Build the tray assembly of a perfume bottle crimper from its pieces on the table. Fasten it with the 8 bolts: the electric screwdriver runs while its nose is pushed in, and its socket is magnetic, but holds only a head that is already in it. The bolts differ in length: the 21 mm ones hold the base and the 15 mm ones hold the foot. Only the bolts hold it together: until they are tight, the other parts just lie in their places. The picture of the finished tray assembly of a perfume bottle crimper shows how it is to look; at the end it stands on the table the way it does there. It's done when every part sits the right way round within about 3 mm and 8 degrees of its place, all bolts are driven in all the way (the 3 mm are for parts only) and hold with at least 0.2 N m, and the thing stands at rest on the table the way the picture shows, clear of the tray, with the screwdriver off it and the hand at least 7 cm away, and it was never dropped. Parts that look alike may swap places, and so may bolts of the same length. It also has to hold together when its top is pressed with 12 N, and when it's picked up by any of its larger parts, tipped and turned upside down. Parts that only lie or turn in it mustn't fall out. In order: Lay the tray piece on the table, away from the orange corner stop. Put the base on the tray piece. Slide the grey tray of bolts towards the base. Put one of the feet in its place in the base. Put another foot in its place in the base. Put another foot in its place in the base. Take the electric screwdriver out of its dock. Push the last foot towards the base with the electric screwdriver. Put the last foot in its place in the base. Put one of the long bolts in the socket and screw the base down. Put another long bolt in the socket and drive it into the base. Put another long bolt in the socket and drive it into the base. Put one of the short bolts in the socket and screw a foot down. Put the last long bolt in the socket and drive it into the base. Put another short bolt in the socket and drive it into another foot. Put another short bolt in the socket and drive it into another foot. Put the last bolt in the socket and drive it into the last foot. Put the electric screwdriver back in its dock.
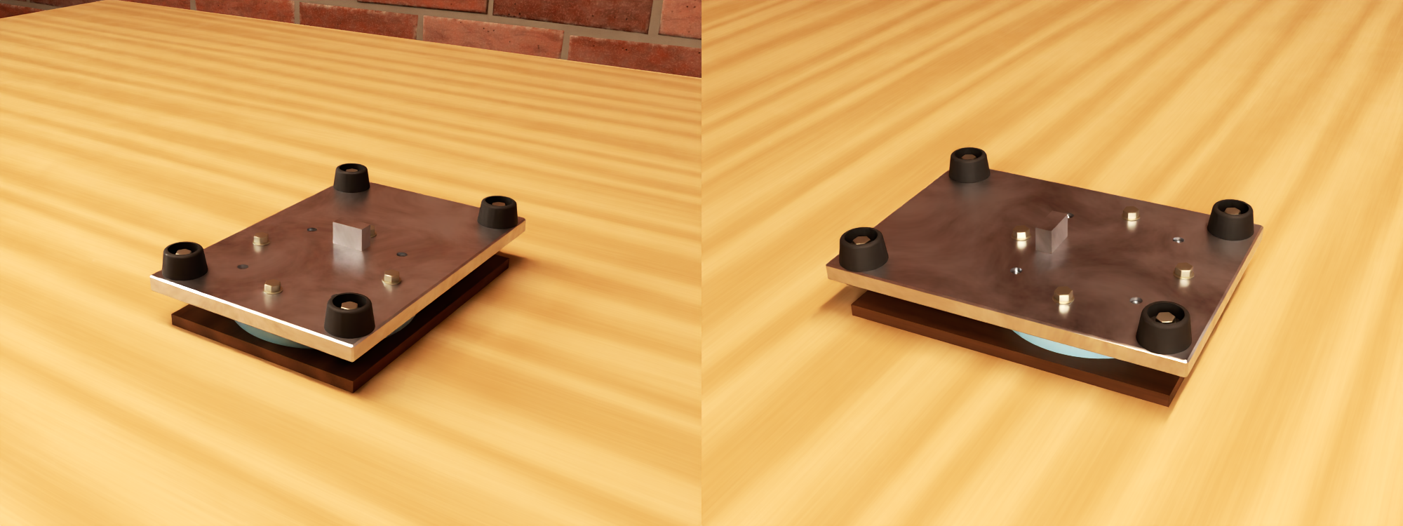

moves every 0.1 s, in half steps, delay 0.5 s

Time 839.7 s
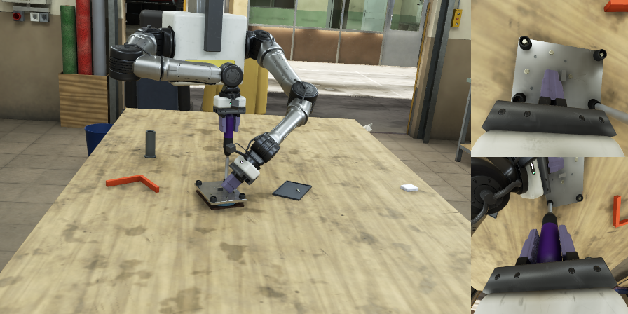C519 R502617642503600496406502465033e420567634 L502660617435572476465499594000e568598697

R497498503500500502500
R498498501
R500496500498500500500
R500496500
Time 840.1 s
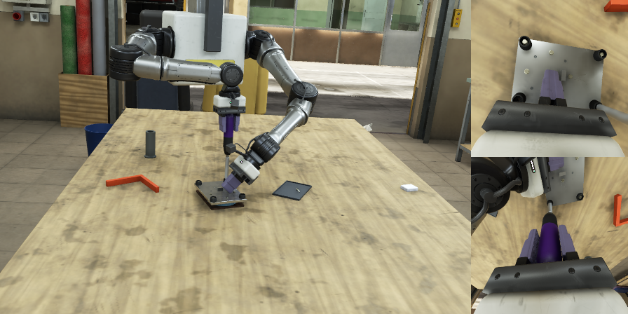C519 R502616642503600498406502465033e419566634 L502660617435572476465499594000e568598697

hold
hold
hold
hold
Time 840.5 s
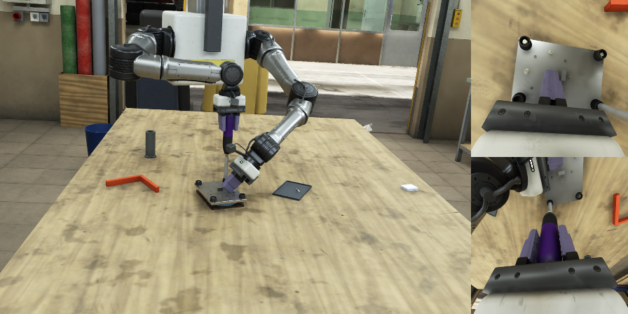C519 R501616642503600497406502465033e420566634 L502660617435572476465499594000e568598696

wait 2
R500496502
R500494502
R500492500
R500494500
R500492500
R500492502
R500492502
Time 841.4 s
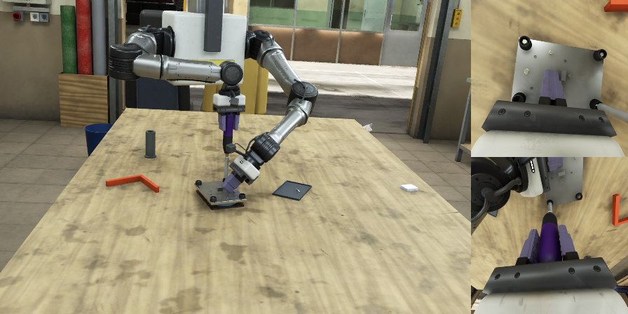C519 R501615642503600497406502465033e419566634 L502660617435572476465499594000e568598697

R500492502
R502490500
R502488500
R500488500
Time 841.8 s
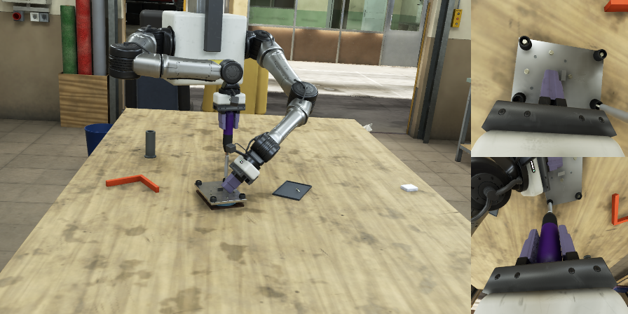C519 R501614642503600497406502465033e419565634 L502660617435572476465499594000e568598697

R500488502
hold
hold
hold
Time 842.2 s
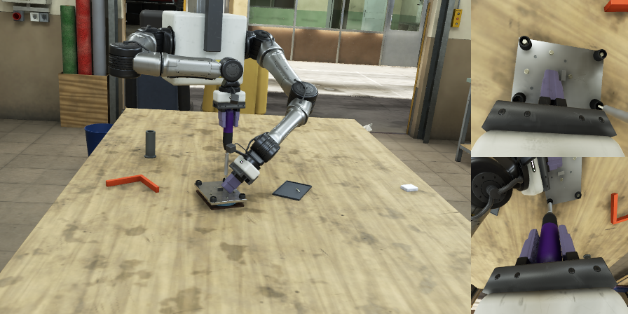C519 R501612642503600497406502465033e419564634 L502660617435572476465499594000e568598697

hold
hold
hold
hold
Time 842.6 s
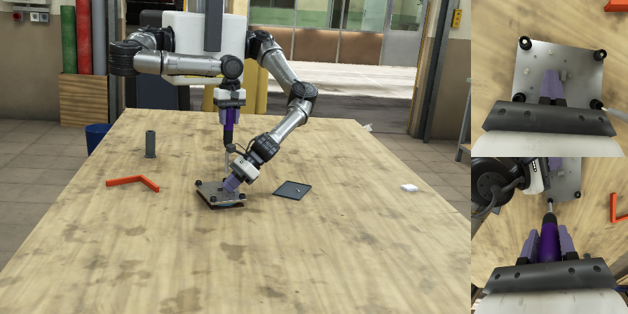C519 R501611643503600497406502465033e419563634 L502660617435572476465499594000e568598697

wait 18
R500498500
hold
hold
hold
hold
hold
hold
hold
hold
hold
hold
hold
hold
hold
R500500500
R500502500
R498506500
R498510500
R498510500
R500508500
R500508500
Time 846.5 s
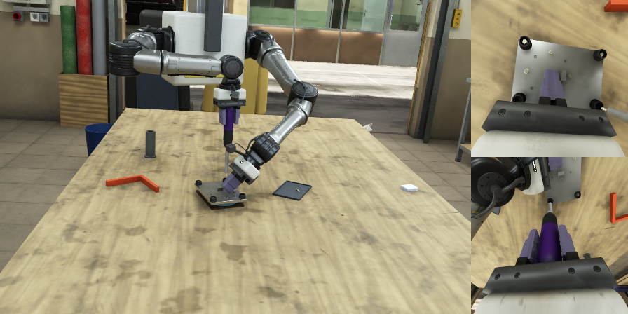C519 R501611642503600497406502465033e419563634 L502660617435572476465499594000e568598697

R500508502
R500508502
R501508502
R501510502
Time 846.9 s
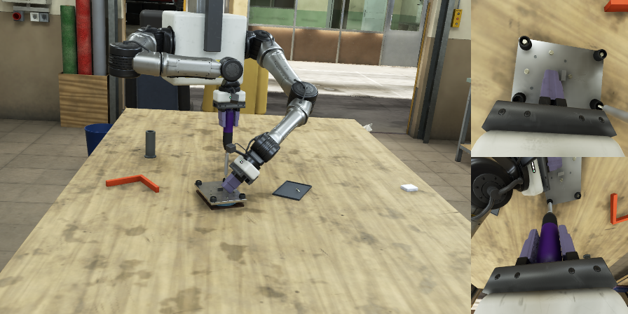C519 R501613642503600497406502465033e419565634 L502660617435572476465499594000e568598697

hold
R500498502500500500500 L500500502
hold
hold
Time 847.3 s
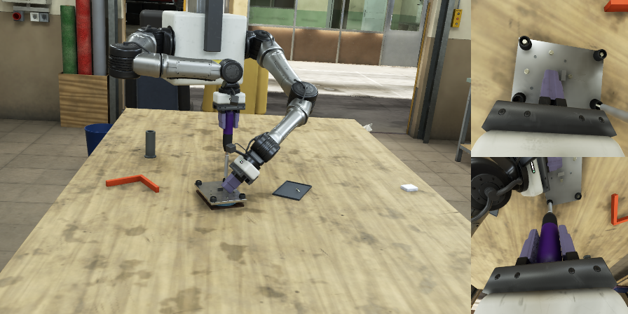C519 R501614642503600497406502465033e419565634 L502660617435572476465499594000e568598697

hold
hold
hold
hold
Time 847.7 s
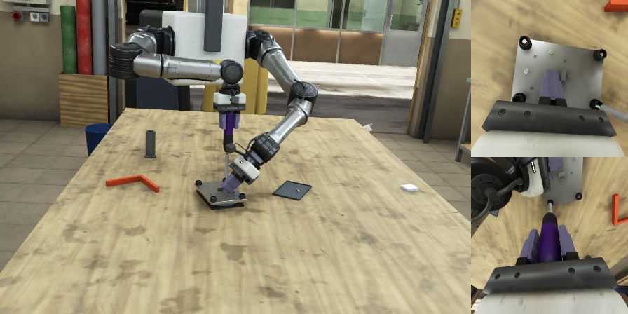C519 R502614642503600497406502465033e419565634 L502660617435572476465499594000e568598696

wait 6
R498504501
R496504501
hold
R496502499
R499502498
R499504496
R500504498
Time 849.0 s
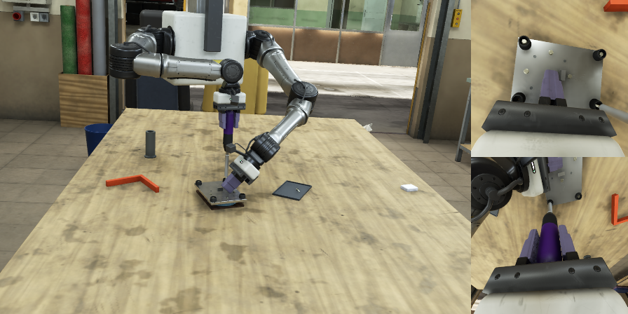C519 R501614642503600496406502465033e419565634 L502660617435572476465499594000e568598696

R502502500
R502502500
R501504502
hold
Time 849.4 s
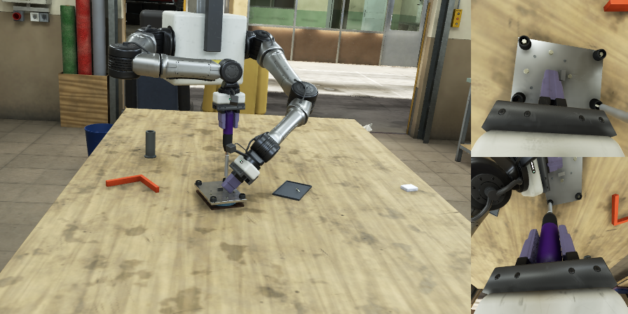C519 R501614642504600497406502465033e419565634 L502660617435572476465499594000e568598696

R499504504
R497504503
R495504503
R494504500
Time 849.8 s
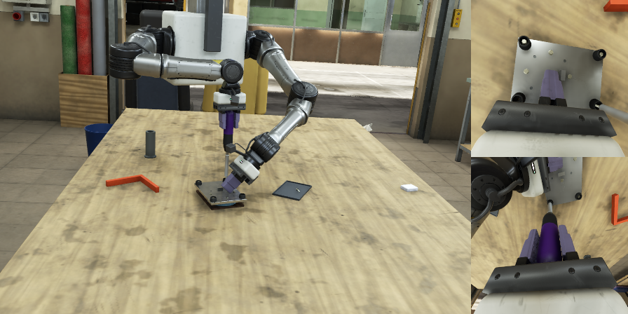C519 R502614642503600497406502465033e420565634 L502660617435572476465499594000e568598696

R495504497
R497504495
R499504496
R503504497
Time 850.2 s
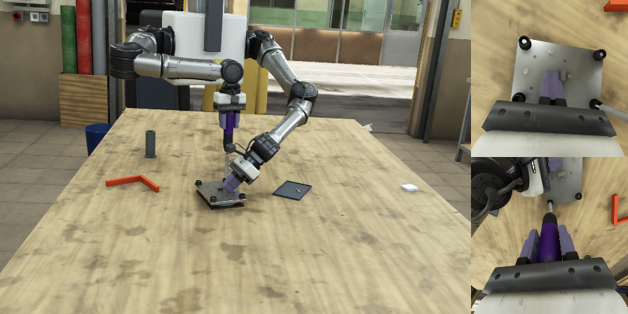C519 R501614642503600496406502465033e419565634 L502660617435572476465499594000e568598696

R502504499
R502506500
R500506502
R497508503
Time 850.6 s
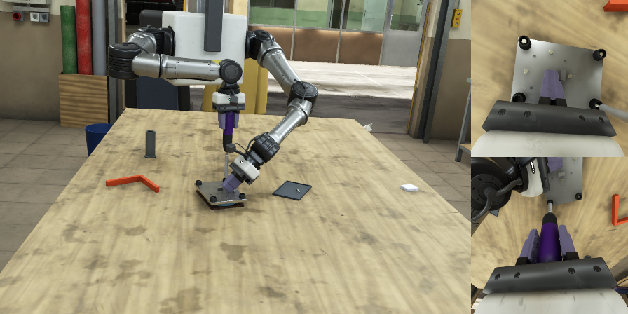C519 R501614642504600497406503465033e419565634 L502660617435572476465499594000e568598696

R498510501
R498510501
hold
R497508503
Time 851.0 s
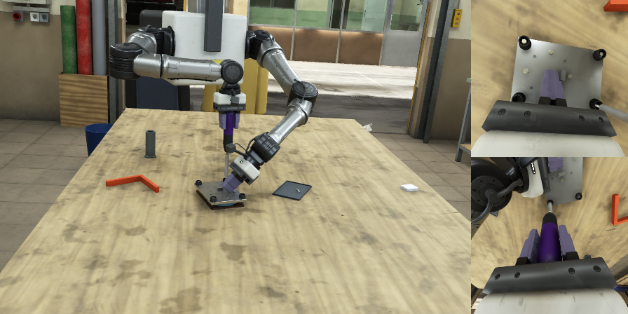C519 R502614642503600497406502465033e420565634 L502660617435572476465499594000e568598696

hold
hold
hold
hold
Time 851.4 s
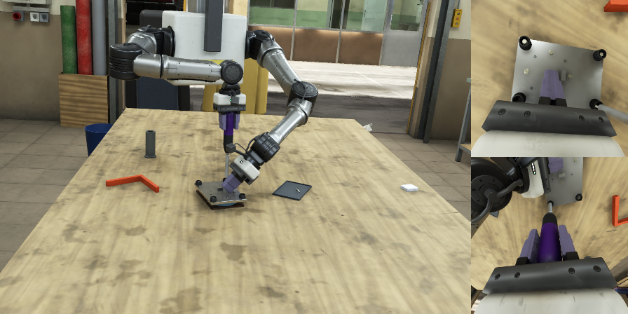C519 R502615642504600496406502465033e419566634 L502660617435572476465499594000e568598696

hold
hold
hold
hold
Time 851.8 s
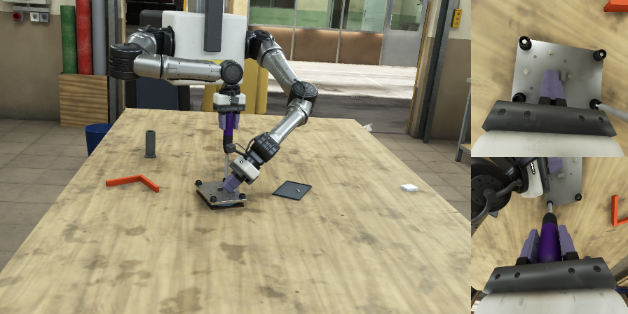C519 R501615642503600496406501465033e419566634 L502660617435572476465499594000e568598696

hold
hold
hold
hold
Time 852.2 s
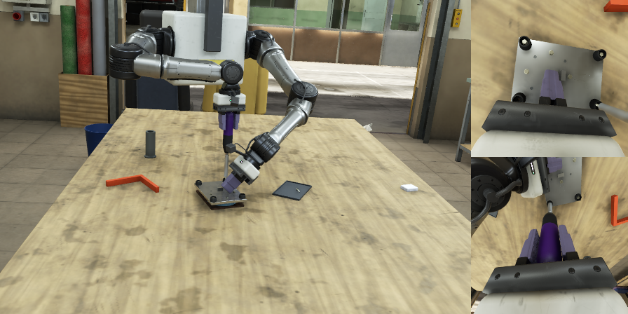C519 R501615642503600496406501465033e420566634 L502660617435572476465499594000e568598696

hold
hold
hold
hold
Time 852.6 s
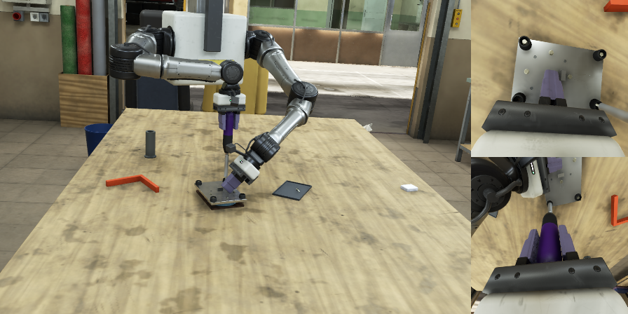C519 R501615642503600496406501465033e420566634 L502660617435572476465499594000e568598696

hold
hold
hold
hold
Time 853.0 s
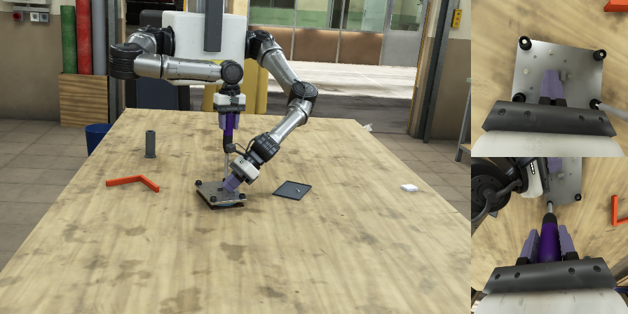C519 R501615642503600496406501465033e420566634 L502660617435572476465499594000e568598696

hold
hold
hold
hold
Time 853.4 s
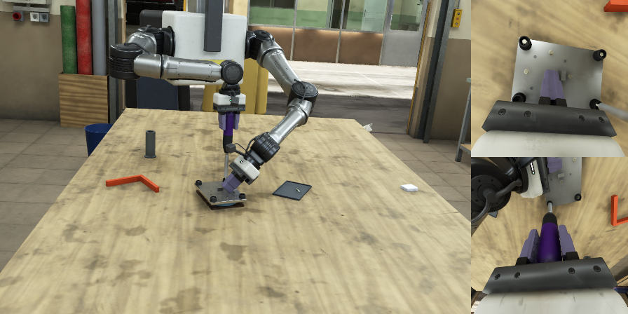C519 R501615642503600496406501465033e420566634 L502660617435572476465499594000e568598696

hold
hold
hold
hold
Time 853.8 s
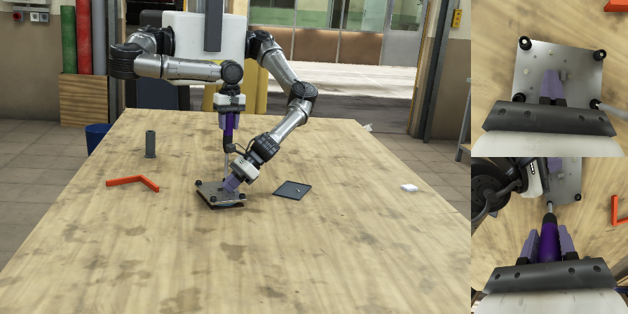C519 R501615642503600496406501465033e420566634 L502660617435572476465499594000e568598696

hold
hold
hold
hold
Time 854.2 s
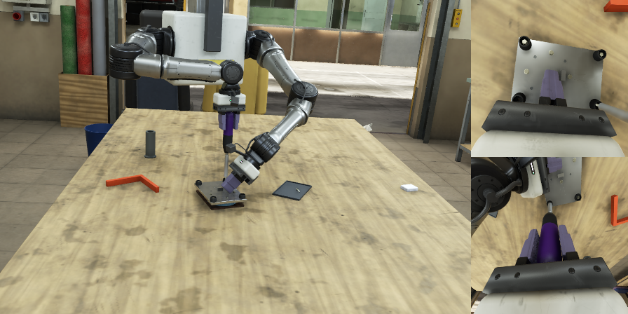C519 R501615642503600496406501465033e420566634 L502660617435572476465499594000e568598696

R501506504
R499502504
R499498504
R499498504
